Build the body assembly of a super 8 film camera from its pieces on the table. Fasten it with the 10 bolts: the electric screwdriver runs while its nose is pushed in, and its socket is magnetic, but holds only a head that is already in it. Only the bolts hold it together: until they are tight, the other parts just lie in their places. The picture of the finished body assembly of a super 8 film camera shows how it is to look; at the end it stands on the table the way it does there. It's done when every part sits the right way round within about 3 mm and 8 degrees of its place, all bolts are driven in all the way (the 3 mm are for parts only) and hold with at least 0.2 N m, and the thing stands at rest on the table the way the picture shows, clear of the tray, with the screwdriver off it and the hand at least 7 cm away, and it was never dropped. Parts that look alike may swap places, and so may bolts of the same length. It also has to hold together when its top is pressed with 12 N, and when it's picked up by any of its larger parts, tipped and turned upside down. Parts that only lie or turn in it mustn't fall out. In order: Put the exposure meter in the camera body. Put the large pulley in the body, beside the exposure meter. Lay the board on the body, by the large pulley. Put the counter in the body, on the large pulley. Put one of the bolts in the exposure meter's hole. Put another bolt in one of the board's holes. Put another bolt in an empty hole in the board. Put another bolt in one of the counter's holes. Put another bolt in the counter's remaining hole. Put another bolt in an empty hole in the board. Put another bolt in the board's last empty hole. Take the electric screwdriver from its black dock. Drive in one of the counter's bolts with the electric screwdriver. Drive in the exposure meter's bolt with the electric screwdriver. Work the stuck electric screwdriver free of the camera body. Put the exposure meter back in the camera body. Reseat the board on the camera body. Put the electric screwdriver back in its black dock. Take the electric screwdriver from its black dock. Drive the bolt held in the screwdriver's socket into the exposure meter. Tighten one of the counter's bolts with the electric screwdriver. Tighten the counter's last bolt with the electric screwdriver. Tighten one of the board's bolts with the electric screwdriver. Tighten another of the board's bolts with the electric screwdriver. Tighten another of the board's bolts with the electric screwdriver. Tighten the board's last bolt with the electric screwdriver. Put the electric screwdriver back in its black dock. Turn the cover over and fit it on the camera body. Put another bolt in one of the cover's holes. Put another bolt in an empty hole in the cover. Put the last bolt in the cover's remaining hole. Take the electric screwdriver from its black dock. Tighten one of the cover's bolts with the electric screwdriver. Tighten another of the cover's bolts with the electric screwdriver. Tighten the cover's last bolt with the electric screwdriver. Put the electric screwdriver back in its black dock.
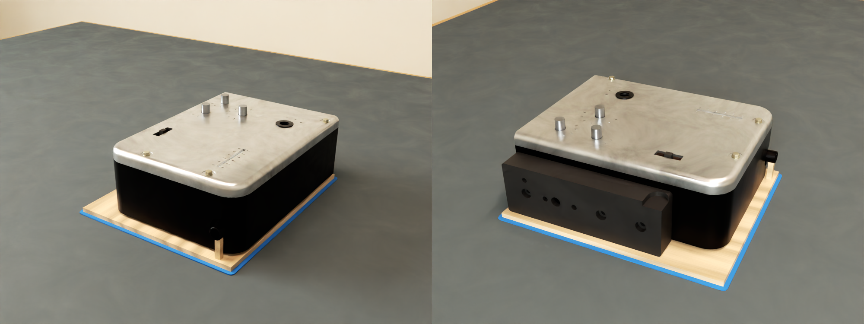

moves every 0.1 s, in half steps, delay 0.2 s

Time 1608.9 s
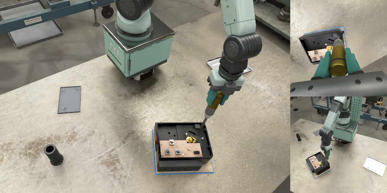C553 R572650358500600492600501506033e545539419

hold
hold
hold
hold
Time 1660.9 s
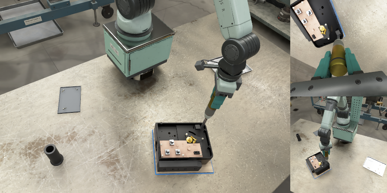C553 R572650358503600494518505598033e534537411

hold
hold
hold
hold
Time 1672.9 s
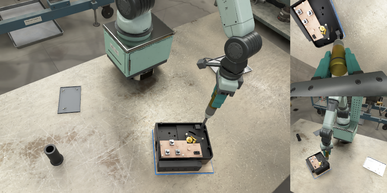C553 R573650359501600492518507598033e536537412

R501510502
R501512502
hold
hold
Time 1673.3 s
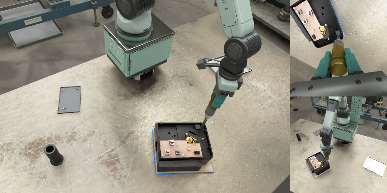C553 R573650358501600493517507598033e536538412

R501508502
hold
hold
hold
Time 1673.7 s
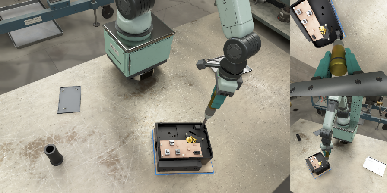C553 R573651359501600492518508598033e536538412

hold
R501508502
hold
hold
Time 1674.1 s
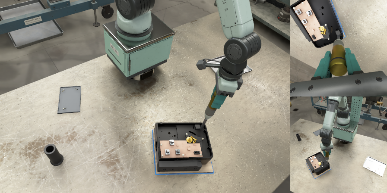C553 R573651359501600492518507598033e536538412

hold
hold
R501506502
R504502502499500503500
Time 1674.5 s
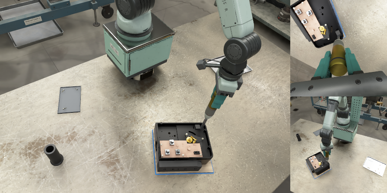C553 R573651359501600492518507598033e536538412

R504498502500500504500
R503498501
R504500502
R502500503
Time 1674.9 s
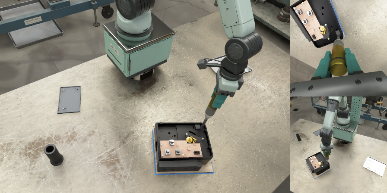C553 R573650358500600493518507598033e536538412

R502502503
R503508501
R503510501
R503510501
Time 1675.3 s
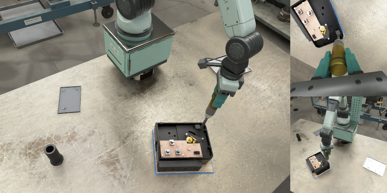C553 R573650358500600493518507598033e536538412

R504510502
R504510502
R502508503499500503500
hold
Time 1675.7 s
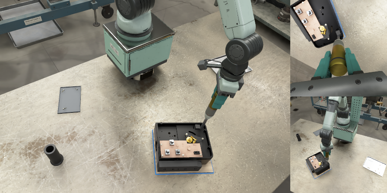C553 R573651358500600493518507598033e537538411

hold
hold
hold
hold
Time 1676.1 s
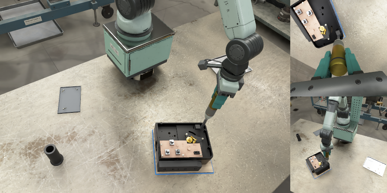C553 R573651358499600493518507598033e537538411

hold
hold
hold
hold
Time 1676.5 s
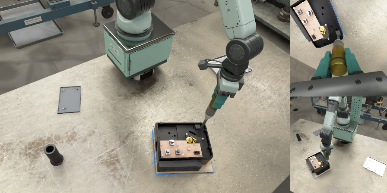C553 R573651358499600493518507598033e537538411

hold
R501502502
R501498502
R502498503
